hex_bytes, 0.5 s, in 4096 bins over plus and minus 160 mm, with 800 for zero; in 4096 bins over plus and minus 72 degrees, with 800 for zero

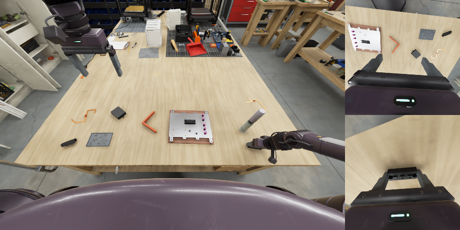R 523 710 256, 5 97 25, -98 0 19, 76. L -244 241 349, 0 100 0, -100 0 0, 110. Base. Head 0 55. Camera 727, 0 82 57, 100 0 0

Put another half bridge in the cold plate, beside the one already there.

7CC822739800800800653800800800800800800000800800800800800
